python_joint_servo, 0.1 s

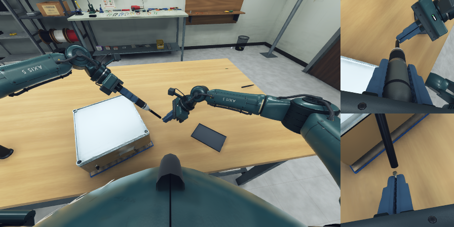R joints 71 28 -91 85 -77 46 -46, 486 21 69, -1 66 -75, 100 1 0, 2. L joints 87 54 -88 95 -61 65 -15, 487 150 204, 0 -63 -77, -76 -50 41, 29. Torso joints 363. Base. Head 0 48. Camera 108 0 529, 67 0 -74, 0 -100 0
right.servo_j([1.244, 0.487, -1.585, 1.481, -1.341, 0.806, -0.803])
right.gripper.move(0.002)
left.servo_j([1.518, 0.935, -1.540, 1.665, -1.057, 1.129, -0.265])
left.gripper.move(0.029)
torso.move(0.363)
base.move(0.000, 0.000, 0.000)
head.move(0.000, 0.835)

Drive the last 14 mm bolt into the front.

right.gripper.move(0.000)
left.servo_j([1.514, 0.925, -1.542, 1.675, -1.065, 1.114, -0.249])
left.gripper.move(0.015)
